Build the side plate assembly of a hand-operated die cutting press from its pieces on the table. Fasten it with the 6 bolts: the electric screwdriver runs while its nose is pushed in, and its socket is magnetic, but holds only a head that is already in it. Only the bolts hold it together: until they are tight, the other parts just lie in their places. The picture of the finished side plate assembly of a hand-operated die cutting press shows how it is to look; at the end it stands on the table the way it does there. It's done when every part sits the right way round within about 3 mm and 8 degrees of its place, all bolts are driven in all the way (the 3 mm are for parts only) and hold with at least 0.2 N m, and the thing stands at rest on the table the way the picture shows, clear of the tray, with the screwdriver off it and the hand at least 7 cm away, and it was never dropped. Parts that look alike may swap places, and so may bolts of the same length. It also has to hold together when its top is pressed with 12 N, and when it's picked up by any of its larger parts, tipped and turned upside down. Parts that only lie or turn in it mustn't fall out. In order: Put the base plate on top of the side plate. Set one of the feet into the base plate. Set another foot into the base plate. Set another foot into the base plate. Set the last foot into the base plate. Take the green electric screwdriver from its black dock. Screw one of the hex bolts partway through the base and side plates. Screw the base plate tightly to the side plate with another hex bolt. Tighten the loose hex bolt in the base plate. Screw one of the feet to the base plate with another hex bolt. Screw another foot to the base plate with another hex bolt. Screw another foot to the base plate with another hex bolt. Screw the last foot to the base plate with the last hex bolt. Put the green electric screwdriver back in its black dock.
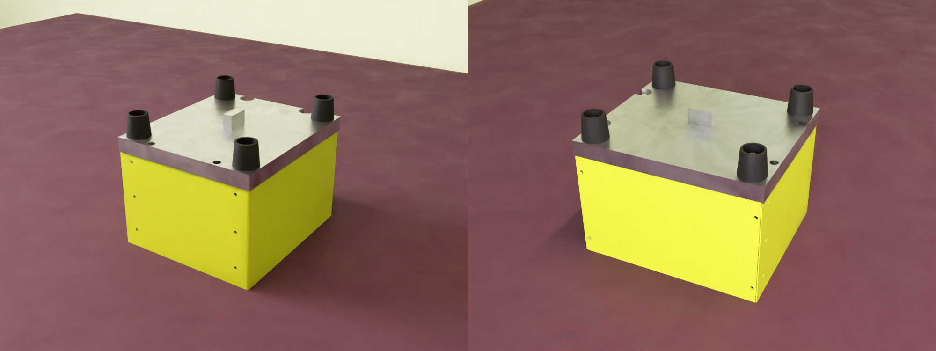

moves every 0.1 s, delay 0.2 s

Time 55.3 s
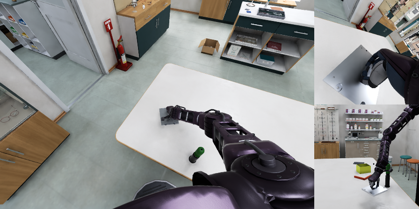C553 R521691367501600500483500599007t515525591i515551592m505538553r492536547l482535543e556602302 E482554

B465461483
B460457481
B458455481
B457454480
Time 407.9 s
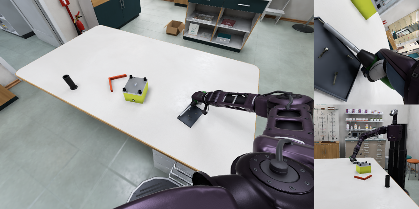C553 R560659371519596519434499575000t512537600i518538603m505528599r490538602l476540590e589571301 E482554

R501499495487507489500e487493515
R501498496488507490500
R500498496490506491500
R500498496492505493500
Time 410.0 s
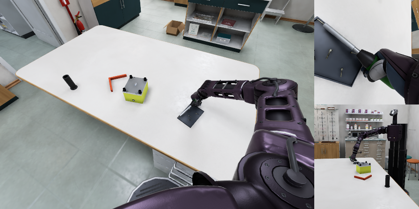C553 R562658367539591487449533580000t512537600i518538603m505528599r490538602l476541590e582568309 E482554

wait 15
R499498498
R499497498
R499496498
R499496498
R499495498
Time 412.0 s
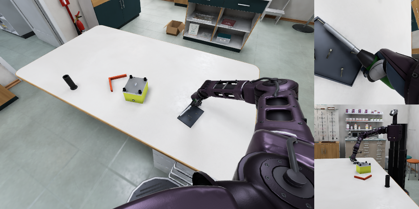C553 R563658367539591487449533580000t512537600i518538603m505528599r490538602l476541590e582568309 E482554

R500495499
R501496499
R503496500i496471478
R505496500
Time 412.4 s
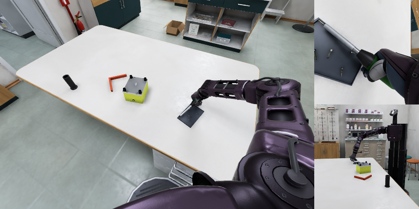C553 R563657367540591488450533580000t512537600i518538603m505528599r490538602l476540590e583568308 E482554

R509494501
R513493501
R514493501
R511494500
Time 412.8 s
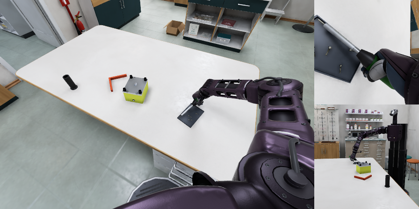C553 R566656368540591488450533580000t513537600i518538604m505528599r490538602l476540590e585567307 E482554

R506495499
R502497499
hold
hold
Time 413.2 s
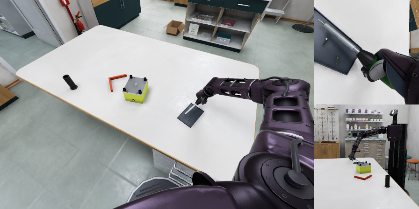C553 R570654368540591488450533580000t513537600i518538604m505528599r490538602l476540590e586566307 E482554

hold
hold
hold
hold
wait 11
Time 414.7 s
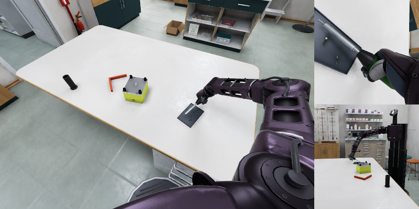C553 R570654368540591488450533580000t513537600i518538604m505528599r490538602l476540590e586566307 E482554

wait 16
Rl498498500
R499496499
R498493499
R497487499500499500500l499497499
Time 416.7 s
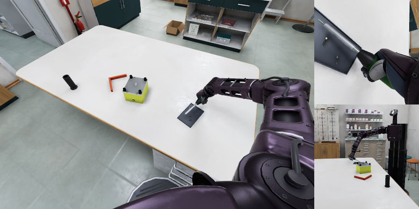C553 R570654368540591488450533580000t513537600i518538604m505528599r490538602l476541591e586566307 E482554

R495481500500498500500
R494474501501497499500
R492468502501496499500l499497499
R490462503501496499500
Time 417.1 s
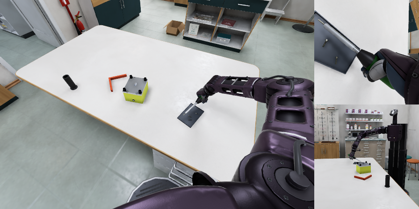C553 R569649368541591489448533579000t513537600i518538604m505528599r490538602l476541591e588563306 E482554

R489458503501495498500e506482498
R489454503501494498500
R488453504501494498500
R488452505501494498500
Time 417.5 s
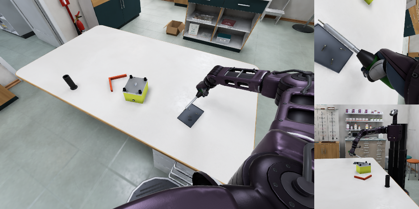C553 R565634370544590493444533576000t512537600i518538604m505528599r490538602l476540591e590556304 E482554

R487452505502493498500
R486453505502493497500
R484454505503492497500
R481455507503491497500e494485506
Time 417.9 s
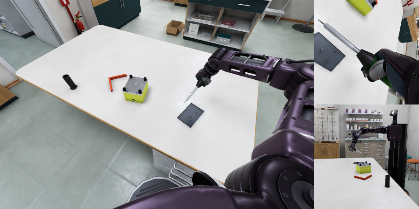C553 R561615373546589500438533572000t512537600i518538604m505528599r490538602l476540590e591551304 E482554

R478457507504490496500
R475460508505489496500
R472465509506488495500
R469468511507486495500
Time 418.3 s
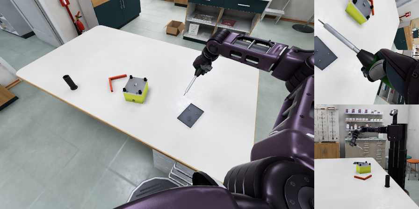C553 R554599376550586510431533565000t512537600i518538604m505528599r490538602l476540590e589546306 E482554

R466473511509485495500
R463479510511485495500e484491511
R459484510512485494500
R456488510513485494500
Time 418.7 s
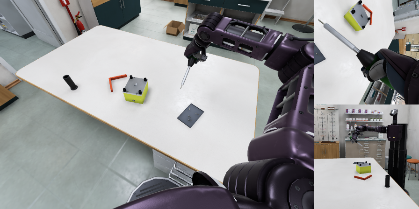C553 R541587382552580530422531554000t512537600i518538604m505528599r490538602l476540590e583543311 E482554

R455492509514485495500
R455497507516486496500
R455500505517487496500
R454502501517489496500
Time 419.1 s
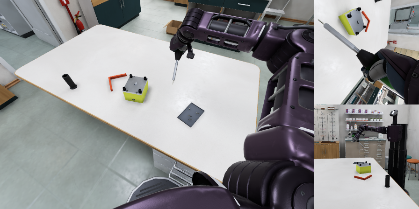C553 R524581387550568554414529542000t512537600i518538604m505528599r490538602l476540590e575540316 E482554

R453505499518491497500
R453509497518493498500
R454513497518495499500
R456516495517497500500e468520511
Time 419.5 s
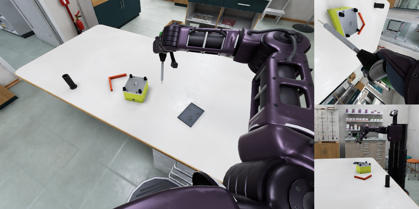C553 R506582389544549575410525536000t512537600i518538604m505528599r490538602l476540590e565545322 E482554

R457518494517499500500
R460518493516500500500
R463517492514501501500
R468517492511502501500
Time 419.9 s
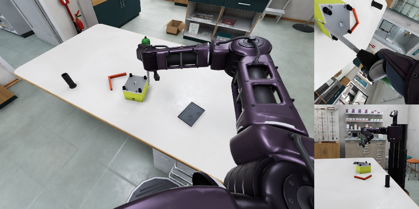C553 R488585388542530586409517538000t512537600i518538604m505528599r490538602l476540590e551551326 E482554

R475515494509502501500
R482511496507502501500
R488508497505501501500
R493504498
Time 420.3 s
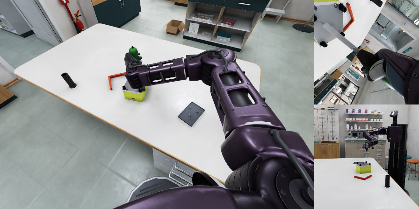C553 R477592386544517588410509543000t512537600i518538604m505528599r490538602l476540590e539560327 E482554

R496501498
hold
hold
hold
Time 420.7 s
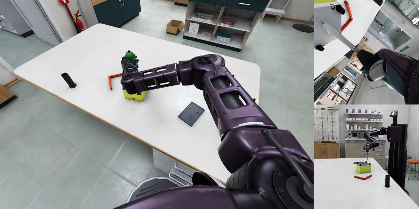C553 R474594386544514589410507544000t512537600i518538604m505528599r490538602l476540590e537561327 E482554

hold
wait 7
R500500499500501500500
R500501499
R500504499
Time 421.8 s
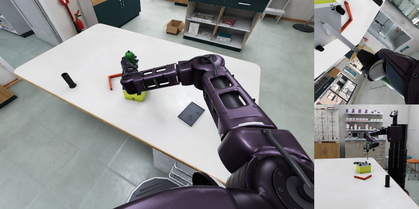C553 R474594386544514588410507544000t512537600i518538604m505528599r490538602l476540590e537562327 E482554

R500507498499500499500
R500509498
R499509498
R499508499
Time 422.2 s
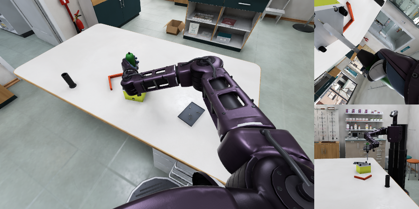C553 R474597386545514588411509544000t512537600i518538604m505528599r490538602l476540590e536563326 E482554

R499507498
R500505498
hold
hold
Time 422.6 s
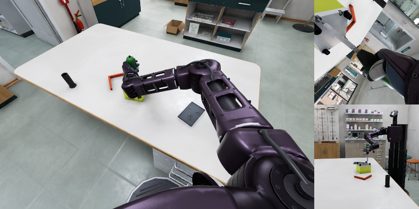C553 R474600386545514588411509544000t512537600i518538604m505528599r490538602l476540590e536565326 E482554

hold
R499499499
hold
hold
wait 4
